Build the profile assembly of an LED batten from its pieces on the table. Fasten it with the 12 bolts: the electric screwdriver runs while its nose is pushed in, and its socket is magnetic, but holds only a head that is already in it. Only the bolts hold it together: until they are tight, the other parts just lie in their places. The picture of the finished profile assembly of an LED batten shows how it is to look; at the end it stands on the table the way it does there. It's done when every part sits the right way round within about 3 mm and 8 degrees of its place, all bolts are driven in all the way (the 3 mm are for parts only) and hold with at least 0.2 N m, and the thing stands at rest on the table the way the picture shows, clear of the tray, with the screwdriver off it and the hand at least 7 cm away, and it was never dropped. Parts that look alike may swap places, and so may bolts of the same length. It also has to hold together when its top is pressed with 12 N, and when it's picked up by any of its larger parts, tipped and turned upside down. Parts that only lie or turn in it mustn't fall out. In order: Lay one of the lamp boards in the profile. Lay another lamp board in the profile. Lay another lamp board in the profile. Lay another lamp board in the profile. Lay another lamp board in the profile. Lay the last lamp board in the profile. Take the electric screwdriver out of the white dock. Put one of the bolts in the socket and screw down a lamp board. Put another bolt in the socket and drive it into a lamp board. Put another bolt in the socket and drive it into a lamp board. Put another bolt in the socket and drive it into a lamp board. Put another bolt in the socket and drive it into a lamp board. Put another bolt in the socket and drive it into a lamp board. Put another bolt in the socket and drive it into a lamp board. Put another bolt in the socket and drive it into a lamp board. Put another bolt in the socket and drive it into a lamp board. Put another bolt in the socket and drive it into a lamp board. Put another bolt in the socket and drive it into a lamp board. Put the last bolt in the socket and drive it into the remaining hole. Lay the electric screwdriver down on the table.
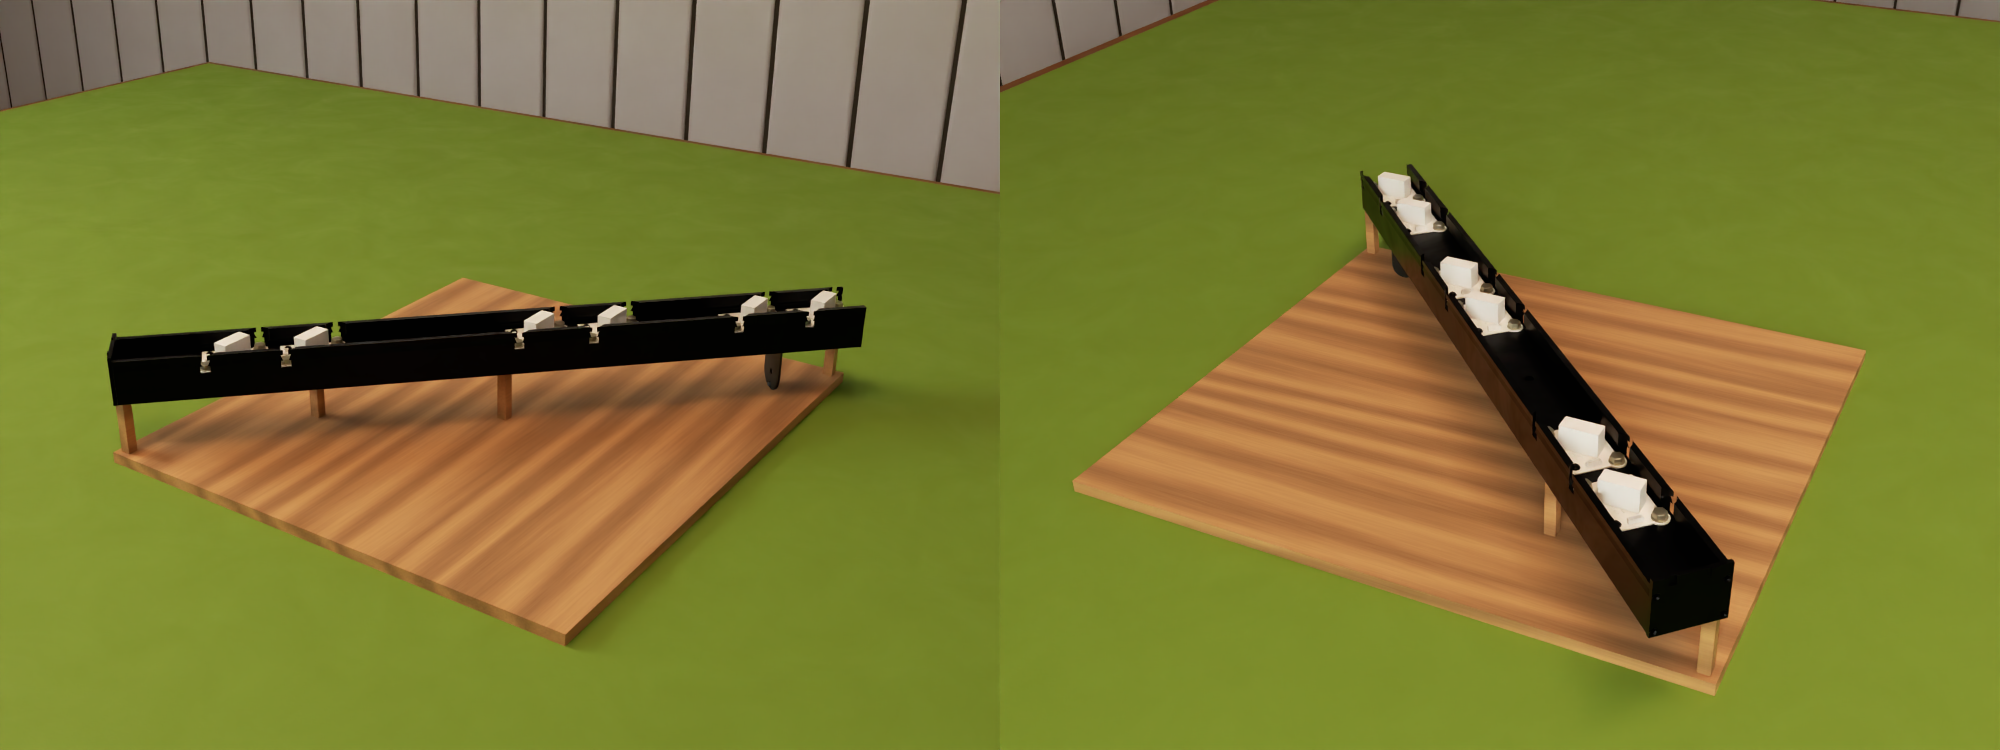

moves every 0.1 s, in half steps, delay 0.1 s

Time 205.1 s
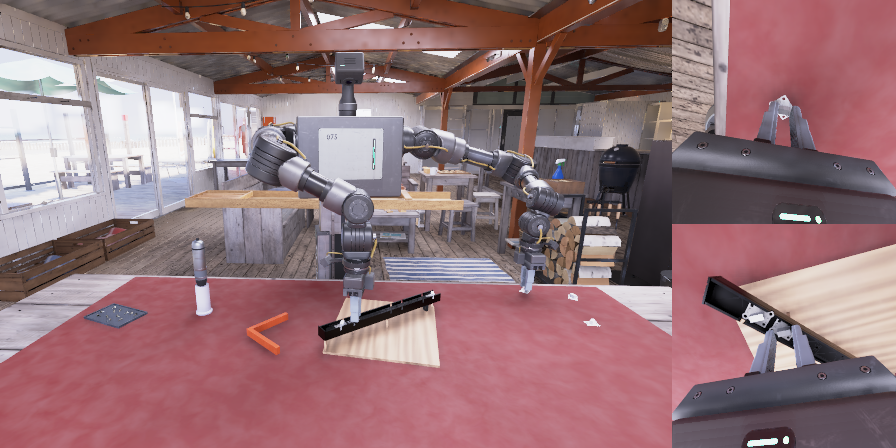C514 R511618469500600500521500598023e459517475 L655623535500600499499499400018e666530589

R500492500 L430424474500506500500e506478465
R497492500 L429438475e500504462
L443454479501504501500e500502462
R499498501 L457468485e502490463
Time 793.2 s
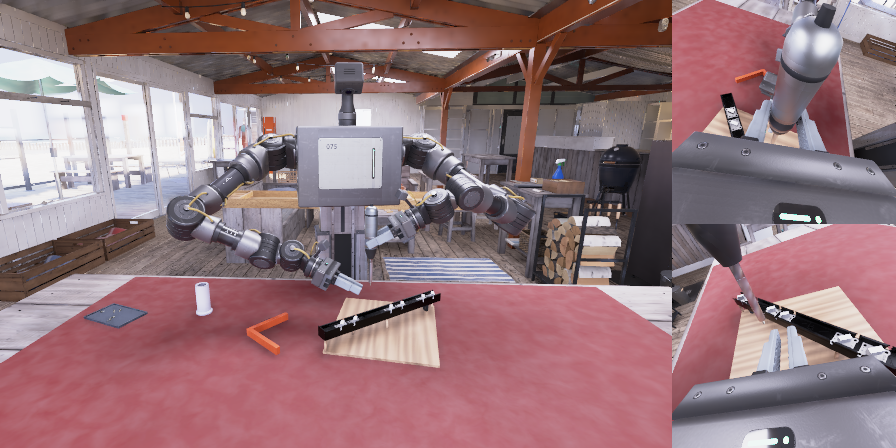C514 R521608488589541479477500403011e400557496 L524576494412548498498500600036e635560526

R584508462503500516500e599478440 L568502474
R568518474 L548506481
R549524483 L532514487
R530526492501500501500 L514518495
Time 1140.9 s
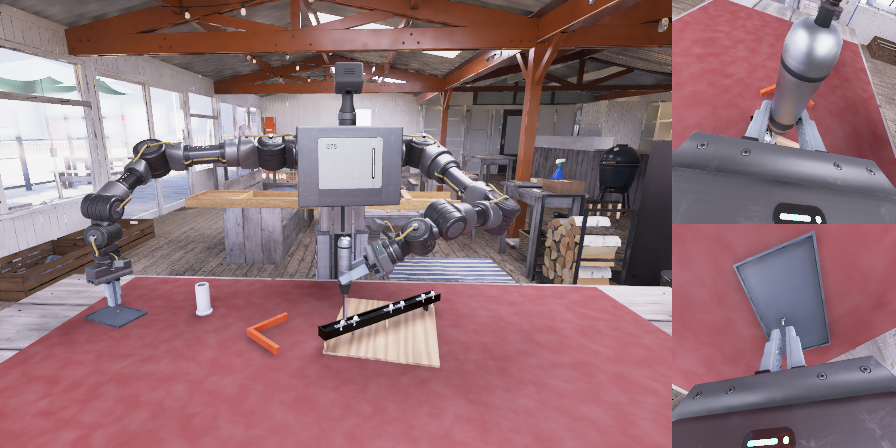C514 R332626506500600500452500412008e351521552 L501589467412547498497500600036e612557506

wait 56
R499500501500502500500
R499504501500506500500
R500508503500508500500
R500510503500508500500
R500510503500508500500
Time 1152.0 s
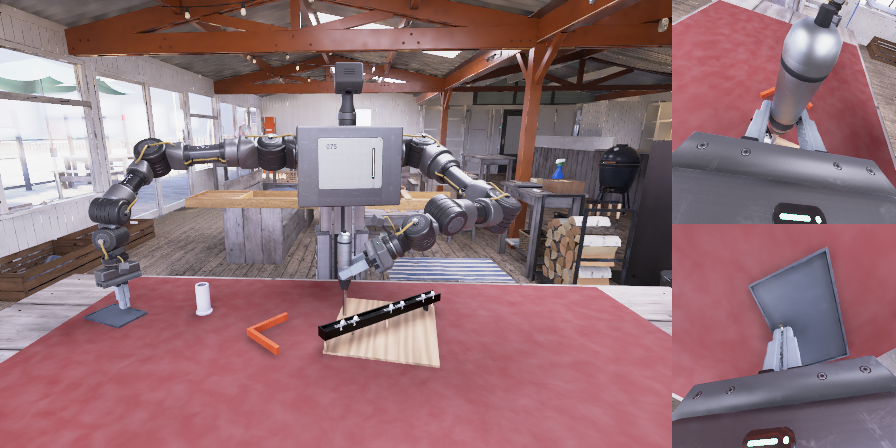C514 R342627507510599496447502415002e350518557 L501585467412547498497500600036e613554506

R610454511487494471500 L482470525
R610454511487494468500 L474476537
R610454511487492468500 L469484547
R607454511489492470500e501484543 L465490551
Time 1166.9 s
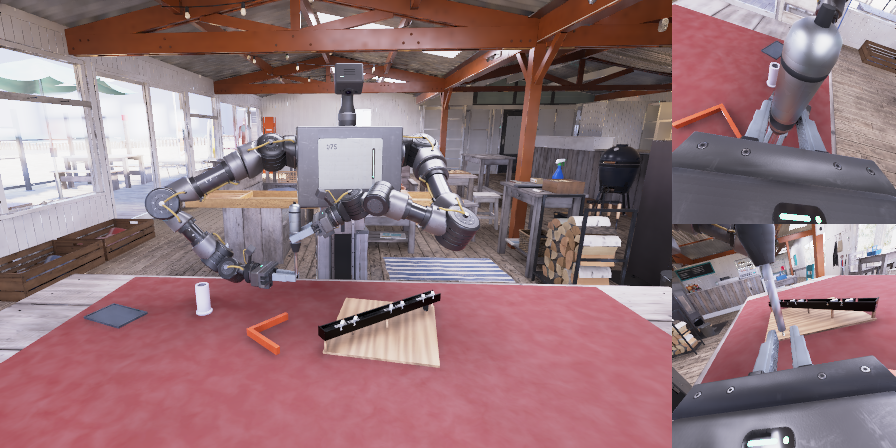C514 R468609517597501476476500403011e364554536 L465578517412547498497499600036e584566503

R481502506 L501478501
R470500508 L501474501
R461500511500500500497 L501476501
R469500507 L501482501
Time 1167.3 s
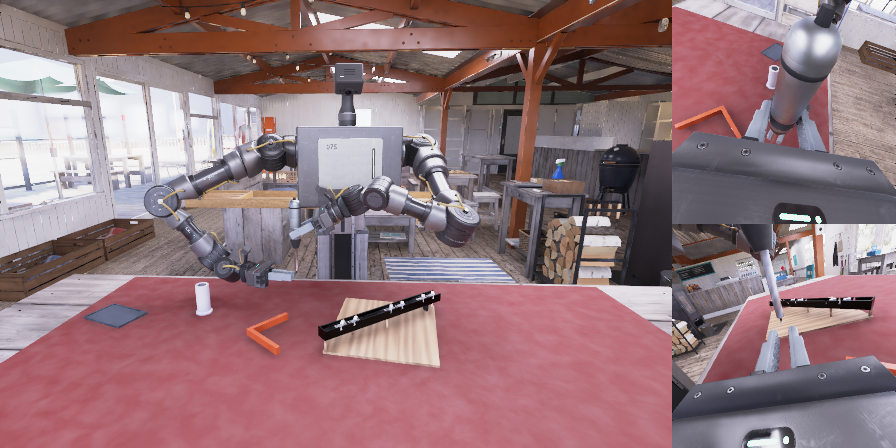C514 R463609518597501476476500403015e361552539 L465573517412547498497499600036e583562501

hold
hold
hold
hold
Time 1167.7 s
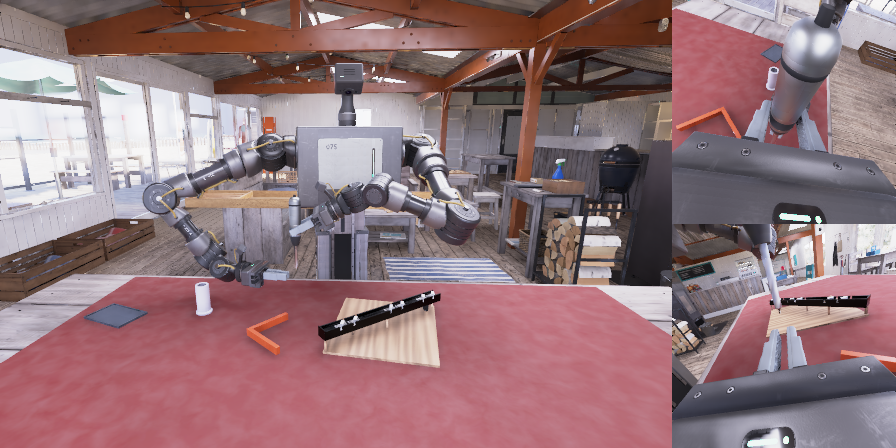C514 R461609519597501476476500403010e361551540 L465573517412547498497499600036e583562500

L500498500
R501498501500500500504
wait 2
R500500500
R500500500500500500497
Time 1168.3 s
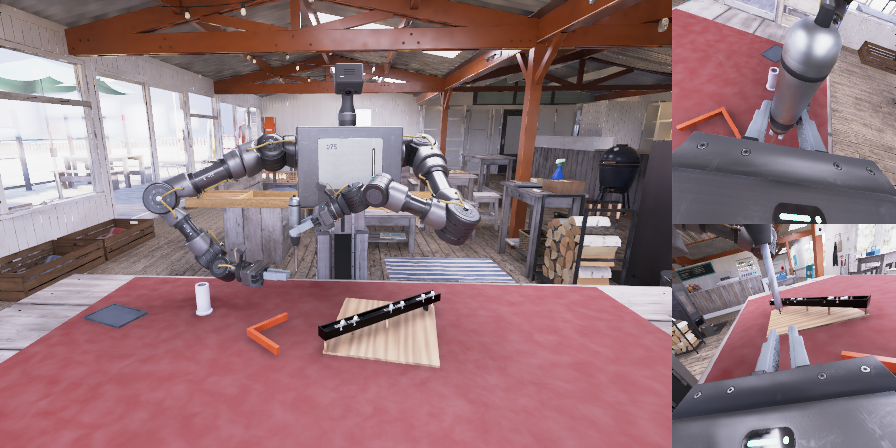C514 R461609519597501476476500403014e361551540 L465573517412547498497499600036e583562500

hold
hold
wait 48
R496500501 L504498496
R483498502501500501500 L512500481
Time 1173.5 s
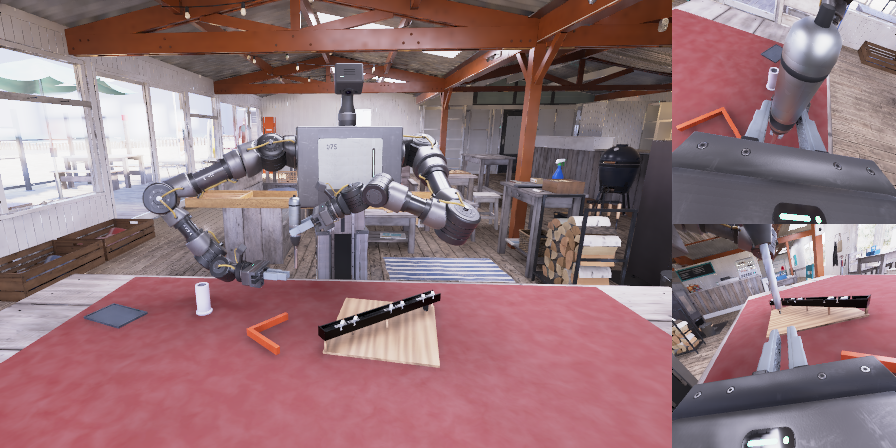C514 R461609519597501476476500403011e361551540 L465573517412547498497499600036e583562500

R483494499501498507500 L522500461
R518486481503498516500 L534502442
R558480463504496526500 L543502426
R583480455506496530500 L551502416
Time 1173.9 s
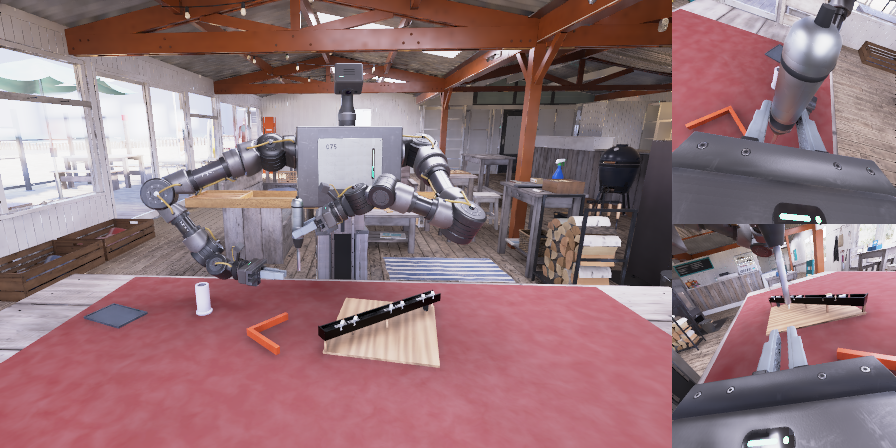C514 R462607517597508477477500403011e359546539 L470573508412547498497499600036e591560501

R587486453506494530500 L551502413
R589498452507494531500e536506427 L550504412
R586512452505494533500 L550504412499500499500
R586528452505496533500 L551504410
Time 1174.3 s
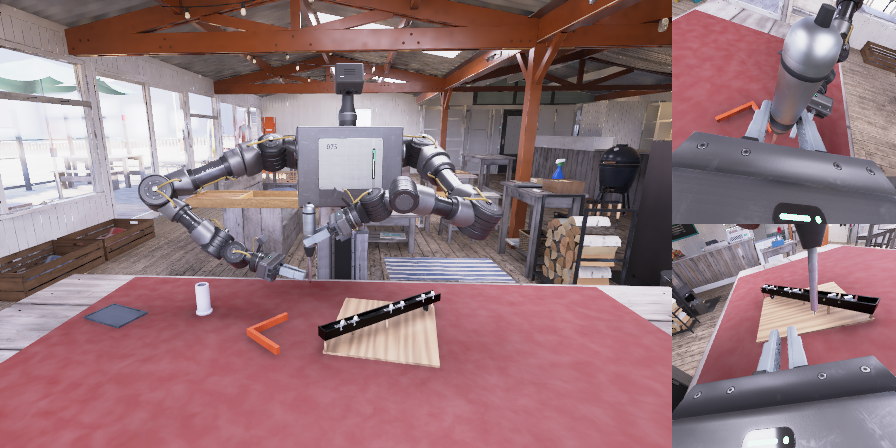C514 R479605507594529481481500402011e366547525 L479574491411547498497499600036e601557502

R583542455507496531500 L550504412
R579552456506496530500e586520401 L550504412
R574556457504496529500 L548504413
R568556465504496526500 L545504422
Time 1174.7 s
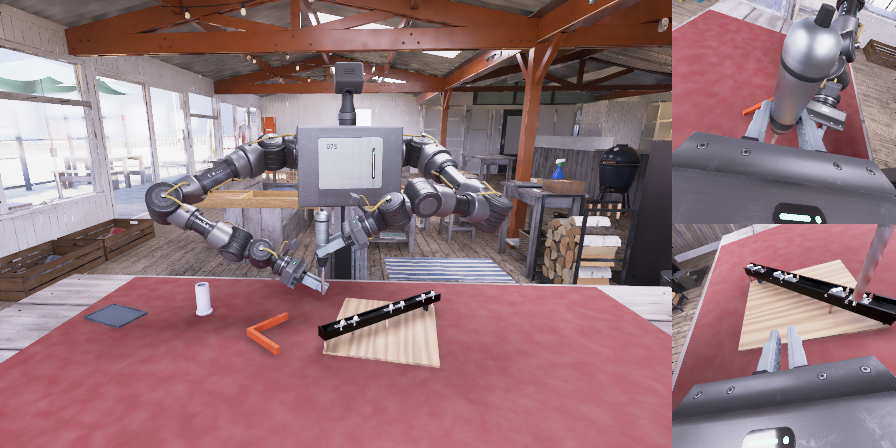C514 R496614498586548486484500401011e382552506 L489575473412547498498500600036e606552501

R561552472503498521500 L537506434
R548546484 L529512449
R536536492 L519516467
R524528497 L509518483
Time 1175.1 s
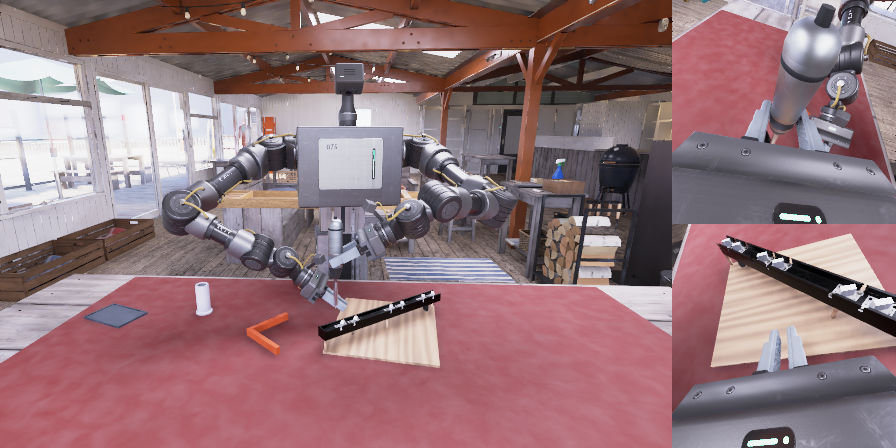C514 R507624492580558488485500401011e395556498 L497578460412547498497500600036e607550501

R514516498500500500500 L502514496
R506508500
hold
L501498501
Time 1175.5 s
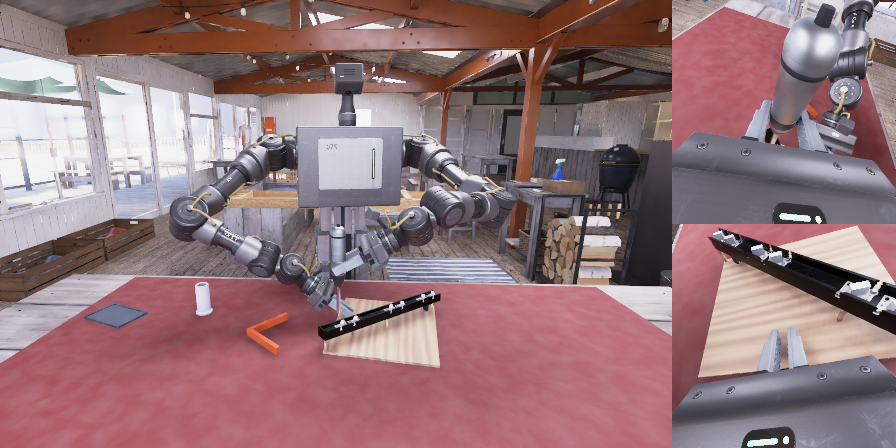C514 R510628492580558488485500401011e398558497 L497580459412547498497500600036e606550501

hold
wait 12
R500502500
R500504500
R501506501
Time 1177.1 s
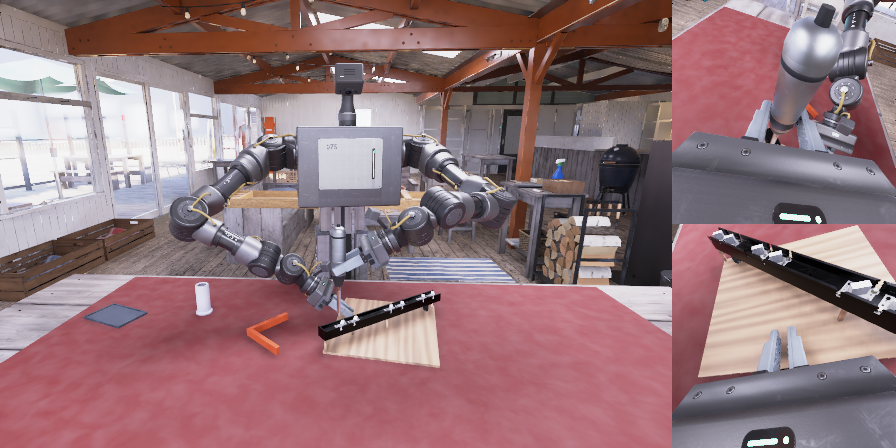C514 R510628492580558488485500401011e398558497 L497580459412547498497500600036e606550501

R500506503
R500506503
R499506501
R500506500
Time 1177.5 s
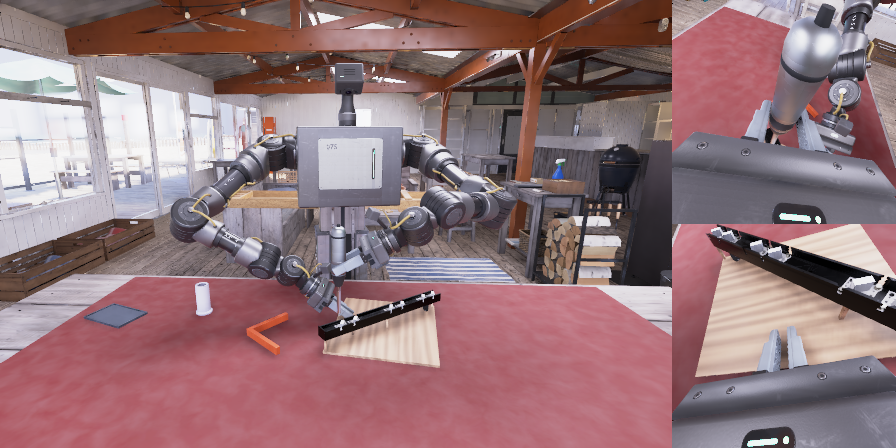C514 R510629492580558488485500401011e398559498 L497580459412547498497500600036e606550501

R500506500
R500508500
hold
hold
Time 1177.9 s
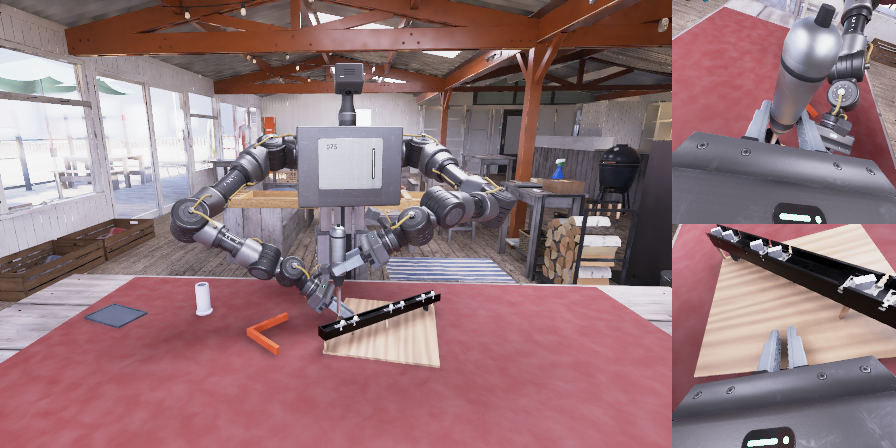C514 R510629492581558488485500401011e398560498 L497580459412547498497500600036e606550501

hold
hold
Re490526525 L500498500
hold
hold
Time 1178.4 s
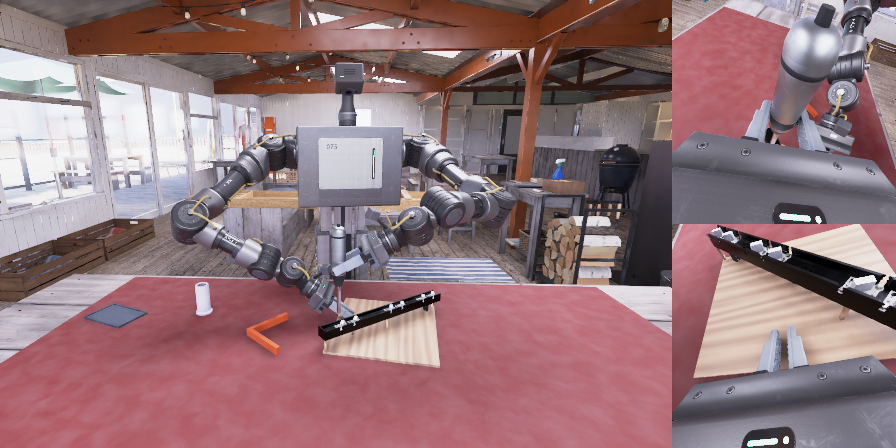C514 R510629492581557488485500401011e396563501 L497580459412547498497500600036e606550501

hold
hold
hold
hold
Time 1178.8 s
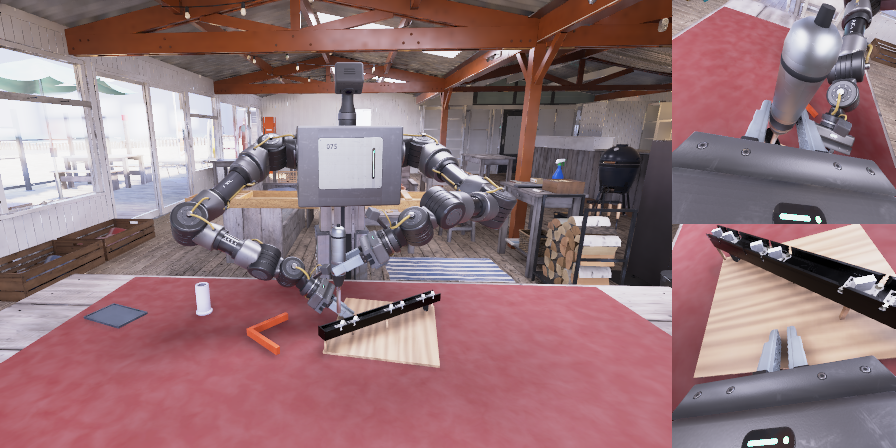C514 R510629492581557488485500401011e396563501 L497580459412547498497500600036e606550501

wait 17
L501502499
L504508496503500503500
L507516493507500505500
L510524491510500508500
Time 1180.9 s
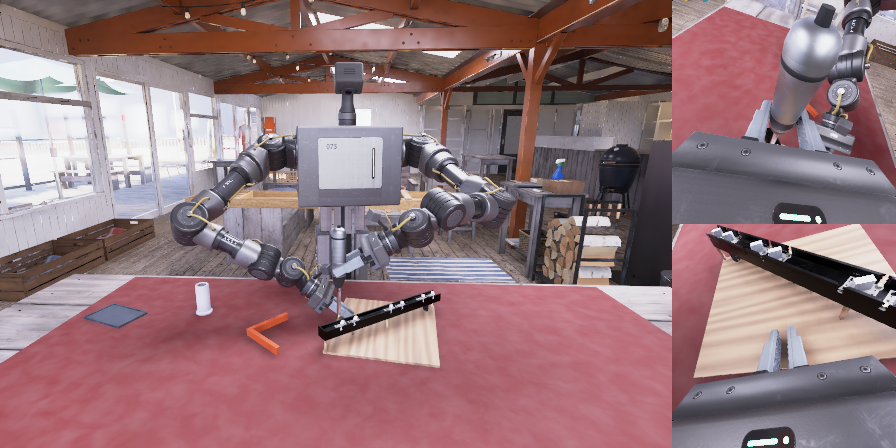C514 R510629492581557488485500401011e396563501 L498582458411546499497498600036e606551501

L510528491510500508500
L508532490508500506500
L505526493507500505500
hold
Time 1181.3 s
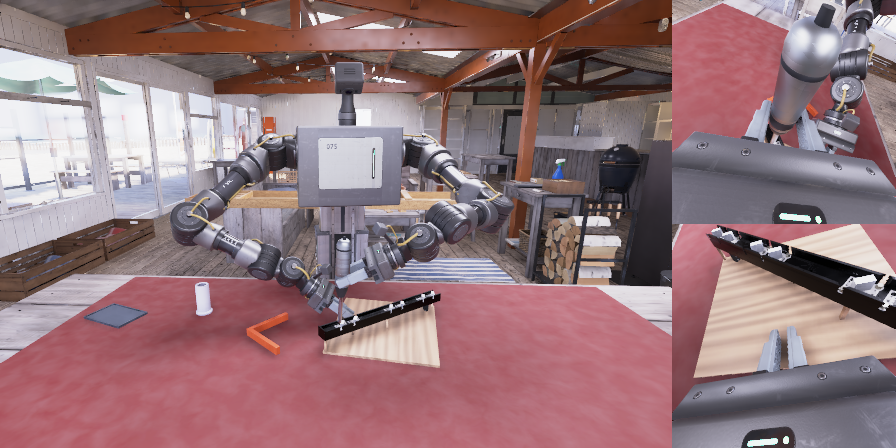C514 R510629492581557488485500401011e396563501 L499588457409542501498491600036e605555502

hold
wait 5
L500500500
L501504499
L501506499
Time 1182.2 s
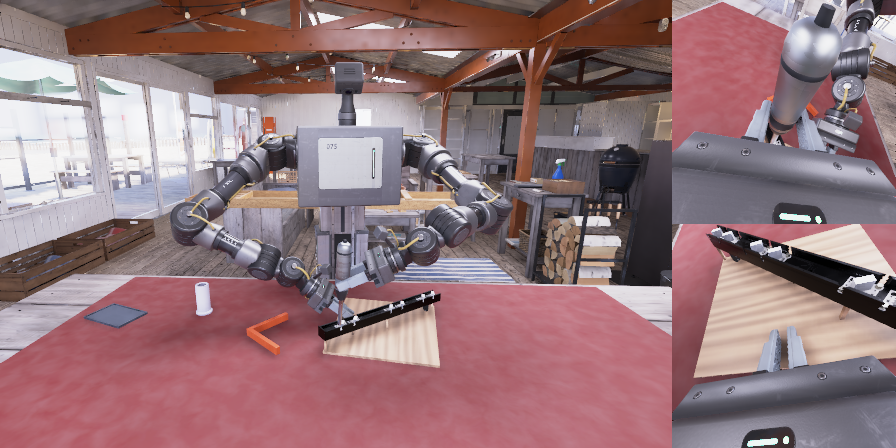C514 R510629492581557488485500401011e396563501 L499589457409542501498491600036e605555502

L503504497
L503500497
L503498494
L503498494
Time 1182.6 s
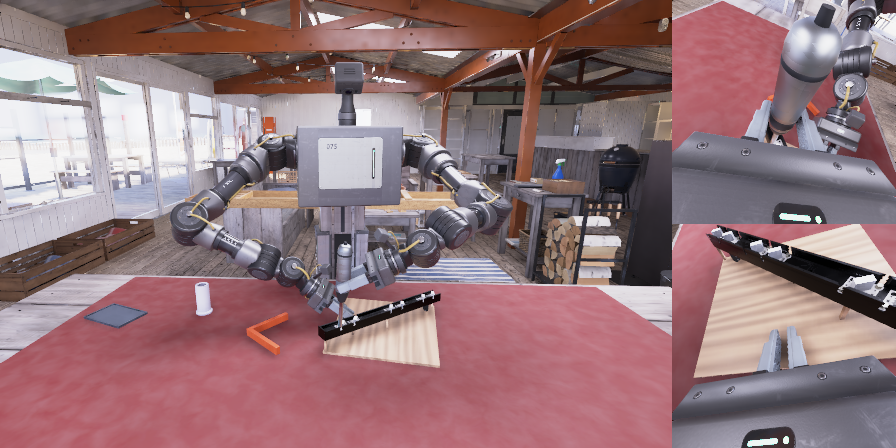C514 R510629492581557488485500401011e396563501 L500590456409542502498491600036e605555502

hold
L502500496
L502502496
L501502499
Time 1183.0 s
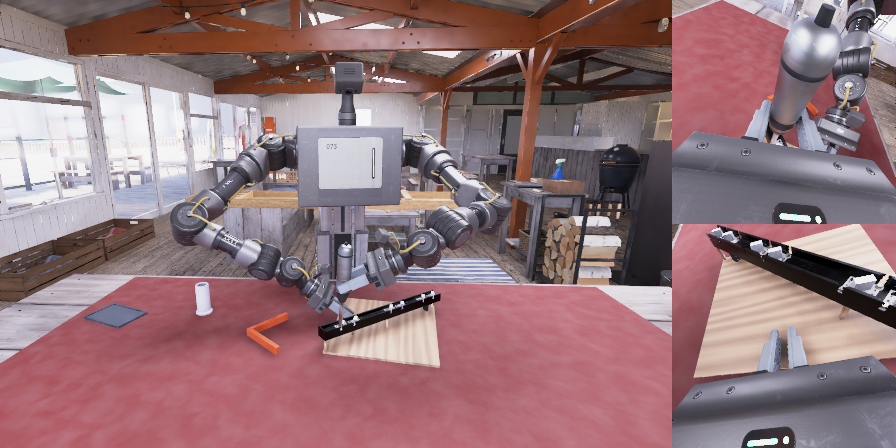C514 R510629492581557488485500401011e396563501 L500590456409542502498490599036e604555502

L500500500
L497500506496500498500
L494500511493500495500
L492500512493500495500
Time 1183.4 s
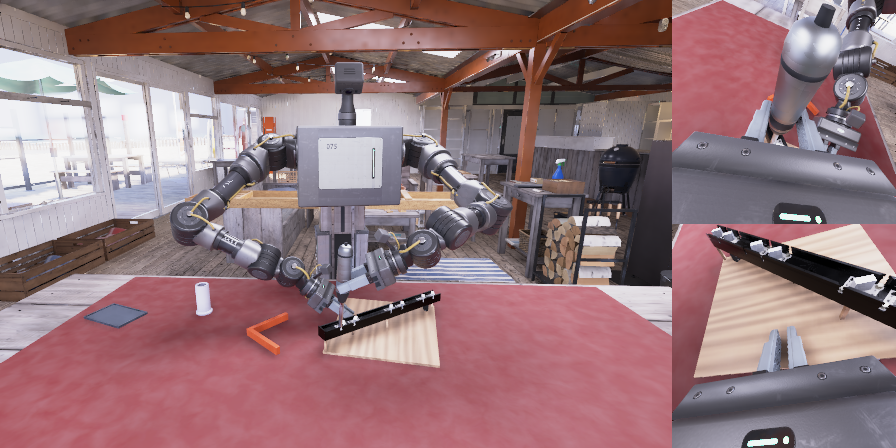C514 R510629492581557488485500401011e396563501 L500590456409542501498492600036e605555502

L494502508
hold
L500498500
L501498499
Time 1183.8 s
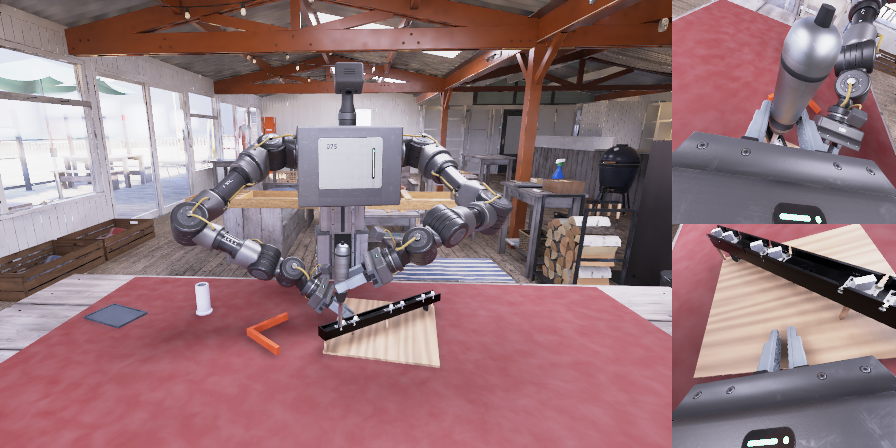C514 R510629492581557488485500401011e396563501 L499590458410544500497495600036e605555503

L501498499500500500500
hold
hold
hold
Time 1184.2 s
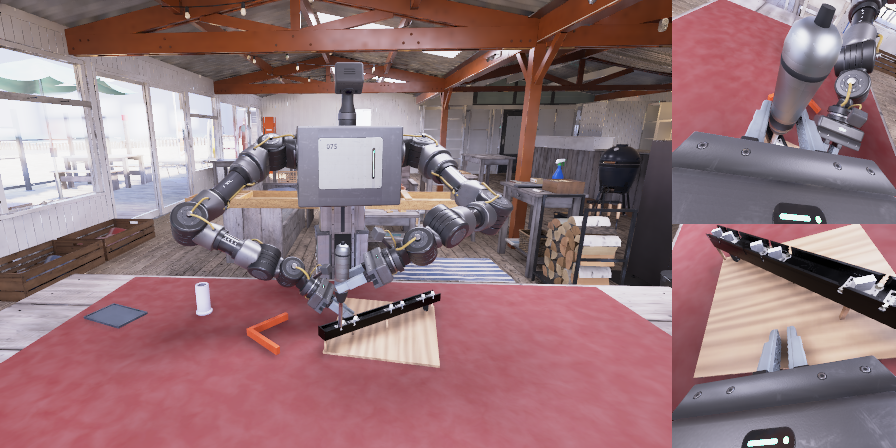C514 R510629492581557488485500401011e396563501 L499590457410544500497495600036e605555503

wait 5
L501498499
hold
L503498497
hold
L502498496
L500498500
hold
hold
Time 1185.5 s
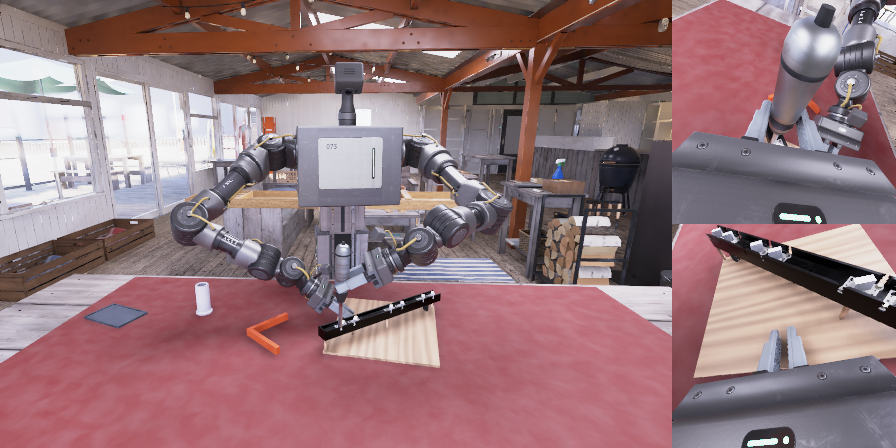C514 R510629492581557488485500401011e396563501 L499590457410544500497494600036e605555502

hold
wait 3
L501500499
hold
L503502497
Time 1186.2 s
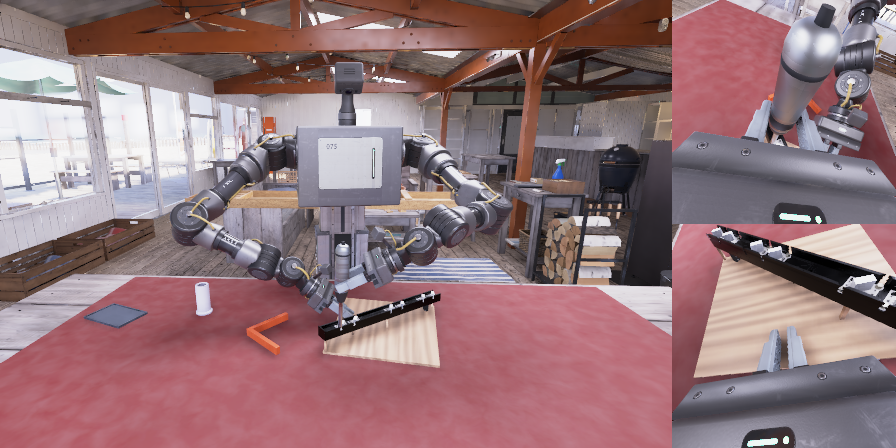C514 R510629492581557488485500401011e396563501 L499590457410544500498494600036e605555502

L503502497
L503504497
L500502500496500498500
L498500504493500495500
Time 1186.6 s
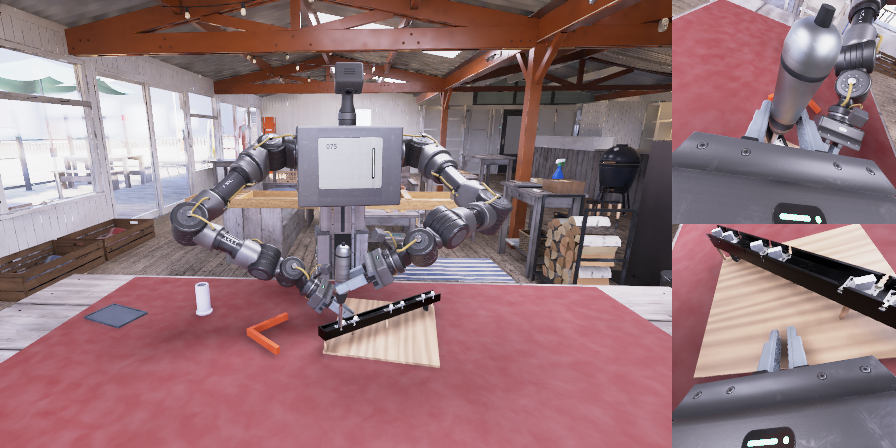C514 R510629492581557488485500401011e396563501 L499591457410544500498495600036e605555503

L495500507492500494500
L495500507492500494500
L495500507493500495500
hold
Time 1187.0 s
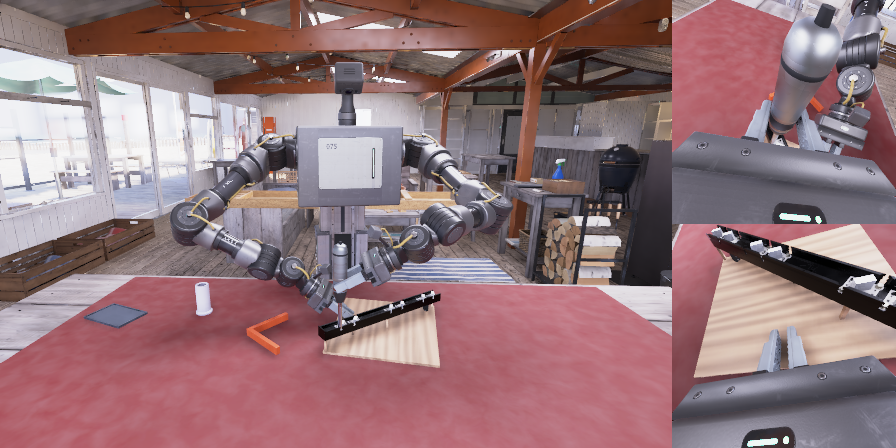C514 R510629492581557488485500401011e396563501 L498591459412547498497500600036e605555503

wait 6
L500502500
L501504499
L501506499
L501508499
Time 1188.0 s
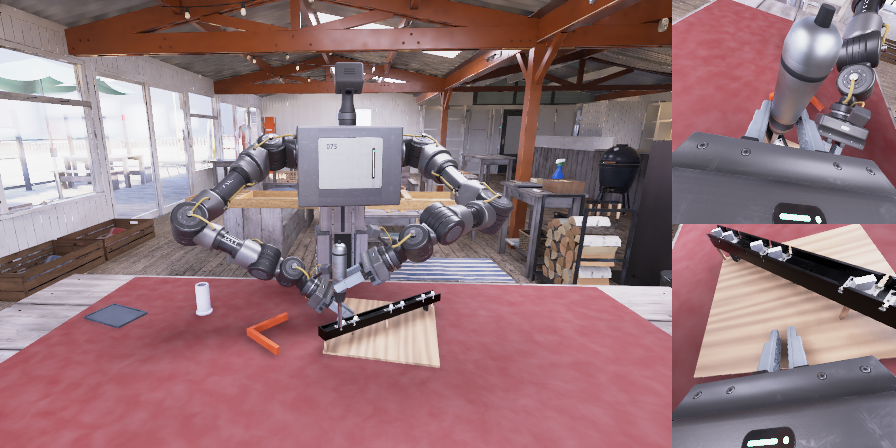C514 R510629492581558488485500401011e396563501 L498591459412547498498500600036e605555503

hold
hold
L500506500
L500508500
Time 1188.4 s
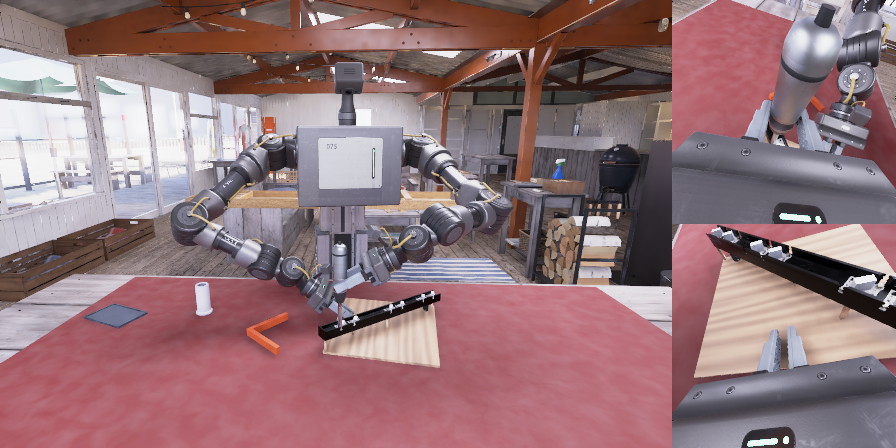C514 R510629492581558488485500401011e396563501 L498591459412547498498500600036e605555503

hold
hold
hold
L501508499
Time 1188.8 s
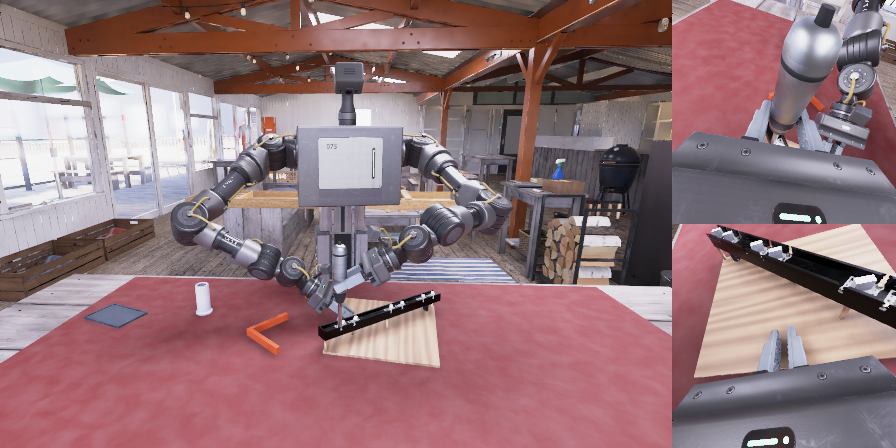C514 R510629492581558488485500401011e396563501 L498591459412547498498500600036e605555503

hold
hold
hold
hold
